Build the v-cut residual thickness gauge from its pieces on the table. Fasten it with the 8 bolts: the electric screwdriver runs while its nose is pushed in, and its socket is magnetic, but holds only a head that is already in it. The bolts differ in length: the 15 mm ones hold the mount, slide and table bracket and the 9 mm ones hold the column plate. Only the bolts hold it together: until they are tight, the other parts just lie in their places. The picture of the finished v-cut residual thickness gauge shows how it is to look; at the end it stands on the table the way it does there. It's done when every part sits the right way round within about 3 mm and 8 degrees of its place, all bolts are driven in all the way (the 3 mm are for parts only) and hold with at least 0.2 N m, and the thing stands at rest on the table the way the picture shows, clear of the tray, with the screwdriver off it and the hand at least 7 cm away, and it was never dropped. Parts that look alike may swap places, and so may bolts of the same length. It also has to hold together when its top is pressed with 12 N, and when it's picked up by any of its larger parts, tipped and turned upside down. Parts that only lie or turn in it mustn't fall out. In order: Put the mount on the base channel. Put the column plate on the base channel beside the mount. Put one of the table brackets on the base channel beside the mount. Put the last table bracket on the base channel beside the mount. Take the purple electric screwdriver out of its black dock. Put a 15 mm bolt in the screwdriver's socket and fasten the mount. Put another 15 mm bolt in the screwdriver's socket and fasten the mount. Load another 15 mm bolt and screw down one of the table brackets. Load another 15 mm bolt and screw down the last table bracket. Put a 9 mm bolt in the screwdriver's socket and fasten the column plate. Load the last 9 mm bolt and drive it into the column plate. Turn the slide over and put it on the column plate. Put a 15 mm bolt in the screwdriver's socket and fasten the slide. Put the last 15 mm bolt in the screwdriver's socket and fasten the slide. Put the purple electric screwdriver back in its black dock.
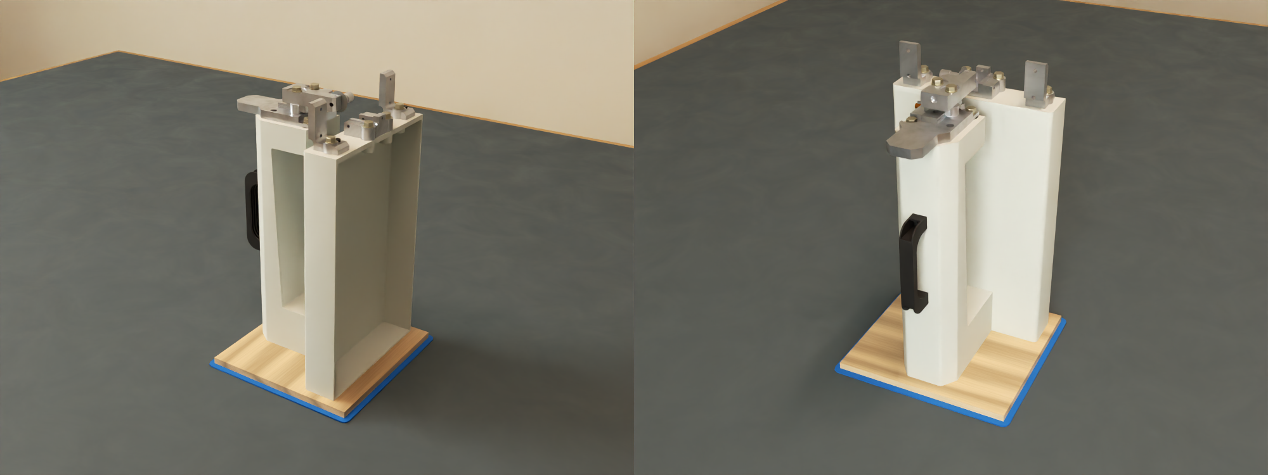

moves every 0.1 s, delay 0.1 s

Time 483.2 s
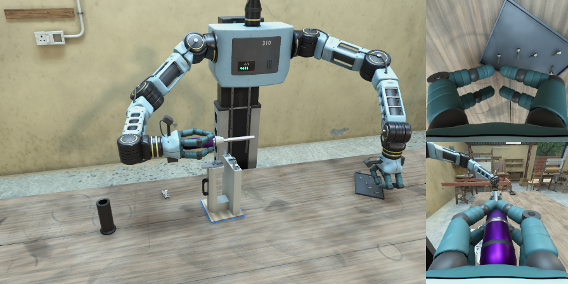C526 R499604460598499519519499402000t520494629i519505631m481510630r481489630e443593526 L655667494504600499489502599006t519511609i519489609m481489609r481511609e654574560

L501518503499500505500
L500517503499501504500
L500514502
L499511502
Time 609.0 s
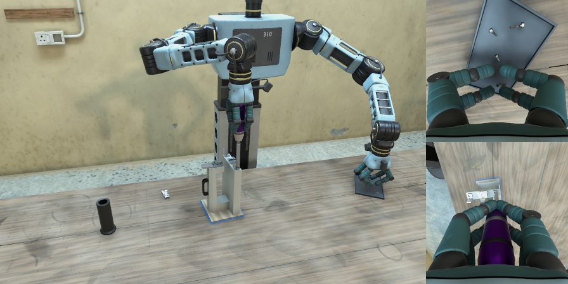C526 R520594464502600501523501403000t520494629i519505631m481510629r481489630e458554507 L647668501499600503600501506006t519511609i519489609m481489609r481511609e653582569

R499503501
R499503500
hold
hold
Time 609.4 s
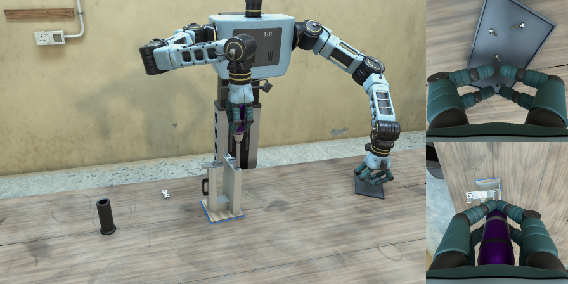C526 R520594464502600501523501403000t520494629i519505631m481509629r481489630e458554507 L647668501499600503600501506006t519511609i519489609m481489609r481511609e653582569

hold
hold
R498503502
R499503502
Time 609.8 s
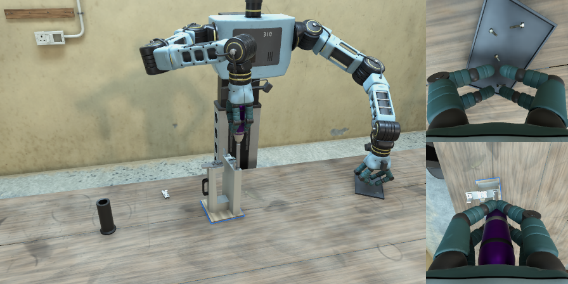C526 R520594464502600501523501403000t520494629i519505631m481510629r481489630e458554507 L647668501499600503600501506006t519511609i519489609m481489609r481511609e653582569

hold
hold
hold
hold
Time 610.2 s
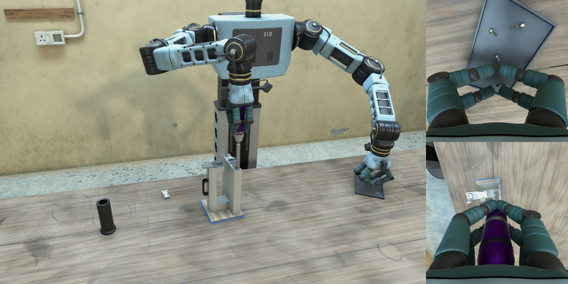C526 R520594464502600501523501403000t520494629i519505631m481509629r481489630e458554507 L647668501499600503600501506006t519511609i519489609m481489609r481511609e653582569

hold
hold
hold
hold
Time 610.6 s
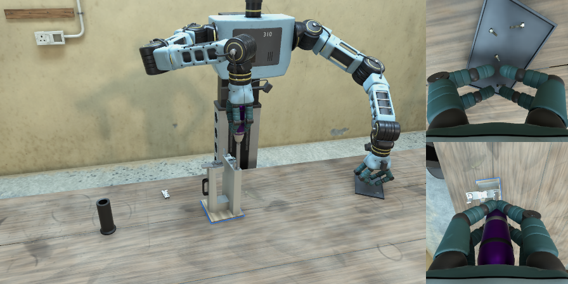C526 R520594464502600501523501403000t520494629i519505631m481509629r481489630e458554507 L647668501499600503600501506006t519511609i519489609m481489609r481511609e653582569

hold
hold
hold
hold
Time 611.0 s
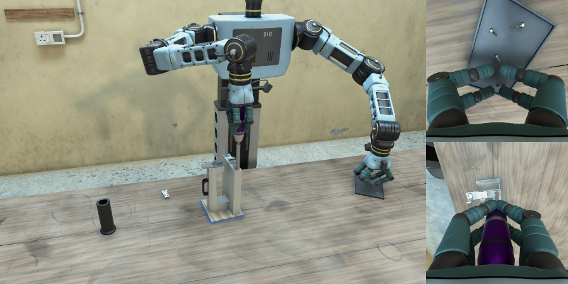C526 R520595464502600501523501403000t520494629i519505631m481509629r481489630e458554507 L647668501499600503600501506006t519511609i519489609m481489609r481511609e653582569

hold
hold
hold
hold
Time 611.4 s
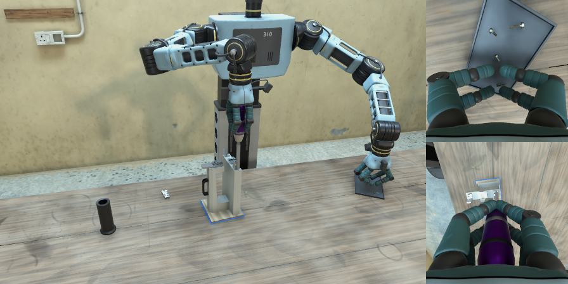C526 R520595464502600501524501403000t520493629i519505630m481510629r481490630e458554507 L647668501499600503600501506006t519511609i519489609m481489609r481511609e653582569

hold
R498503501500501501500
R498503500
hold
